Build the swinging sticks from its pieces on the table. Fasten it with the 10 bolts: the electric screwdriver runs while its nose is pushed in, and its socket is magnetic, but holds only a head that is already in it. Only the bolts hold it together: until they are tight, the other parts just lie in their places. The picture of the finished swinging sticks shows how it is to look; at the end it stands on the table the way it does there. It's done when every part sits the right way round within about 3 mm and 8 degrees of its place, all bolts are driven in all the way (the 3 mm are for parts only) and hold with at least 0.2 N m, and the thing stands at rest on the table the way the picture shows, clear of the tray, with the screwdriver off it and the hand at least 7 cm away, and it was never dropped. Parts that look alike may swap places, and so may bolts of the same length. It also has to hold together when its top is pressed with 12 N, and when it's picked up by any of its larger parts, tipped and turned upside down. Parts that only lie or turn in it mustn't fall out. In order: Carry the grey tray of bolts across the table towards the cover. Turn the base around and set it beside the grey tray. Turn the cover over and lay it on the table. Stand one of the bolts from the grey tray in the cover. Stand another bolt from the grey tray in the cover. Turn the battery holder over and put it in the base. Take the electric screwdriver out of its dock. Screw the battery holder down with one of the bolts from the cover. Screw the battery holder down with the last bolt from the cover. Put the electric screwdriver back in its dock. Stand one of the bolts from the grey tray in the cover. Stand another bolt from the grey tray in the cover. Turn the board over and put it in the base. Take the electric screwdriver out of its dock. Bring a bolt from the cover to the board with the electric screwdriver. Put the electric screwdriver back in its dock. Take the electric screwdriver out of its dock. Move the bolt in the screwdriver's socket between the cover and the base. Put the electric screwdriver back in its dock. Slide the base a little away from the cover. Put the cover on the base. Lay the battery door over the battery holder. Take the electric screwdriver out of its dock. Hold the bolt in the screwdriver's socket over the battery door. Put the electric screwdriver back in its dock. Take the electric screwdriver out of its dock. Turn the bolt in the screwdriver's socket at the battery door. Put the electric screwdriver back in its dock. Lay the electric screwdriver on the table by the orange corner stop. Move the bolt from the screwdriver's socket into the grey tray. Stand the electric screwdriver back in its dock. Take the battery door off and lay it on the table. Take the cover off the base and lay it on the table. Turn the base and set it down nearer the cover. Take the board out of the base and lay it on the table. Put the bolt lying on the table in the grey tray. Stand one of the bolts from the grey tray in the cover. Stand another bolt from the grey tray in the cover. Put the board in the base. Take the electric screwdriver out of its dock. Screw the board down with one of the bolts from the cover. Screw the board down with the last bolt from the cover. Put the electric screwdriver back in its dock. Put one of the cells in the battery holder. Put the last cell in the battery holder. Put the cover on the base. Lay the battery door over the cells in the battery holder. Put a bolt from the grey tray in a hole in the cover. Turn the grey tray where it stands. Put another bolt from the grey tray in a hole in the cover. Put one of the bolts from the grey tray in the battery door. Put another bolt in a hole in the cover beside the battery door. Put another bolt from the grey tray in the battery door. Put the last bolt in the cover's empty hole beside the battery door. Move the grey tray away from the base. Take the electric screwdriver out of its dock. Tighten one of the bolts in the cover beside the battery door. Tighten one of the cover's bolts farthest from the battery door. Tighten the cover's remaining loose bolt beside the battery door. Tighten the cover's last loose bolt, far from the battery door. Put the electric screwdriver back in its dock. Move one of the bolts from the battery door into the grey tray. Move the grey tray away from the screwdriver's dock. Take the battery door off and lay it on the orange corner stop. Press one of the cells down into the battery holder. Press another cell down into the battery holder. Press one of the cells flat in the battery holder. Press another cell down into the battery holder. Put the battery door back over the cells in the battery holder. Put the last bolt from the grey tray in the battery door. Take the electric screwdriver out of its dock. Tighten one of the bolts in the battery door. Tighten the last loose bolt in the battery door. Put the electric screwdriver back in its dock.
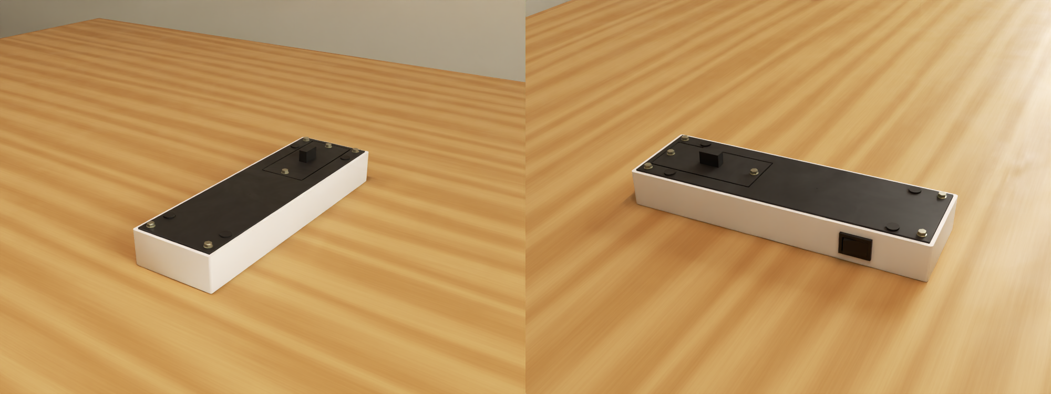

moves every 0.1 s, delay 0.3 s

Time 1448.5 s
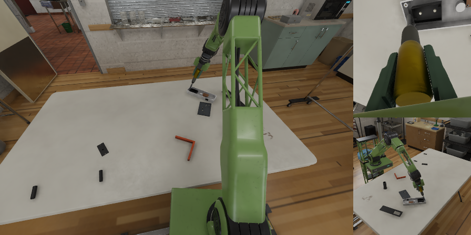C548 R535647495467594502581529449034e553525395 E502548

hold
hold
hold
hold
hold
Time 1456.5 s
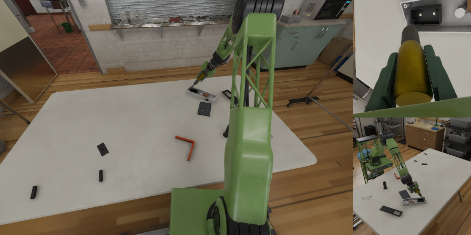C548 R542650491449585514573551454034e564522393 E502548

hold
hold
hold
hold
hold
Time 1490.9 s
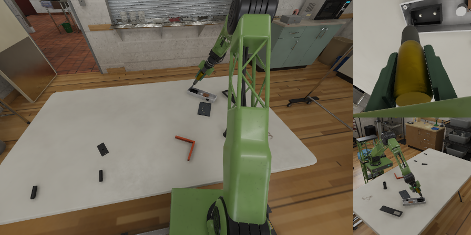C548 R540650493456589509577543452034e560523394 E502548

R499499501500500499500
R499498501500500499500
R498498501
R498498501500500499500
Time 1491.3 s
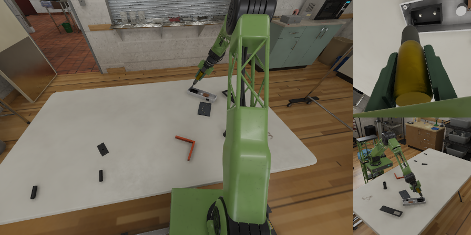C548 R540649493457590508577541452034e560523394 E502548

hold
R499498501500500500500
R499498501
R498498501499500500500
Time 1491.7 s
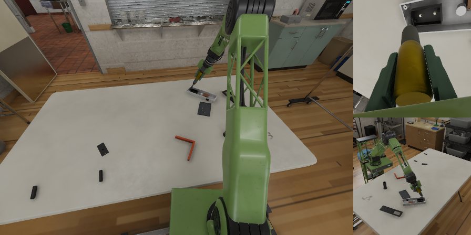C548 R539649493459591507578539451034e559523394 E502548

R498497500
R499497500500500499500
R499496501
R498496501499500499500
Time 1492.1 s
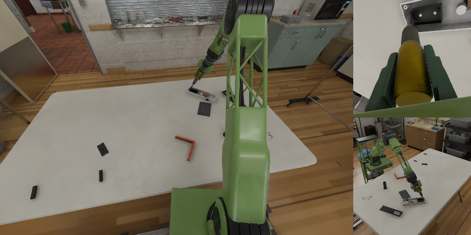C548 R539649494460591506578538451034e558524394 E502548

R498496502499500498500
R498496503499500498500
R498495502499500498500
R498495502499500498500
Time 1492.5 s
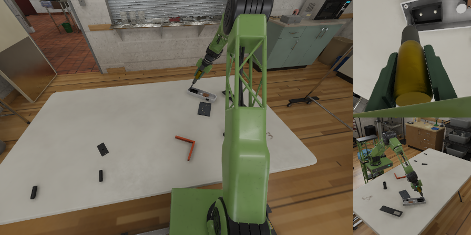C548 R538647494461592505579536450034e557523394 E502548

R497494501499500498500
R497496502498500498500
R497496502498500498500
R497495501499500498500
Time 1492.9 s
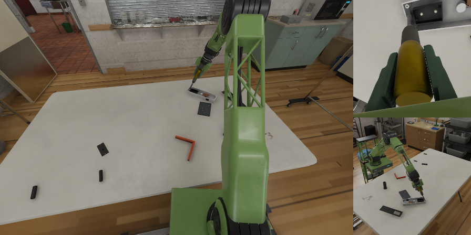C548 R537645495465593504580532450034e555523394 E502548

R497494500499500498500
R497494501499500498500
R498495502499500498500
R498495501498500497500
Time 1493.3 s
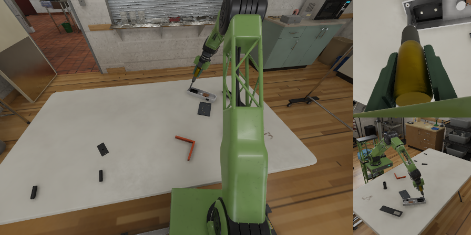C548 R535644495468595501581528449034e553524395 E502548

R497495501498500497500
R496495503498500497500
R496494503498500496500
R495494504498500496500
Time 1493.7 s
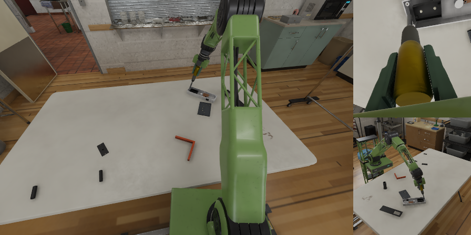C548 R534642496472596499582524448034e551524395 E502548

R495492503498500496500
R497492502497500496500
R497494502498500497500
R496496503498500497500
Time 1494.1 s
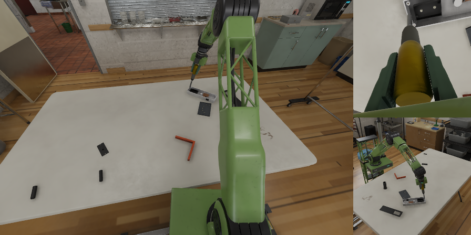C548 R532640497477597495584517448034e548525396 E502548

R496496502
hold
R500498500
hold
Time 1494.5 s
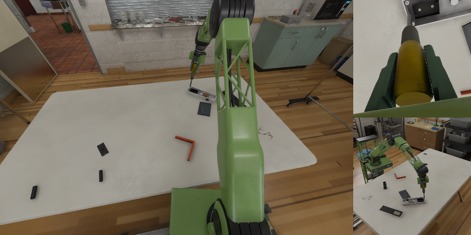C548 R531637498482598492584511447034e545527397 E502548

hold
hold
hold
hold
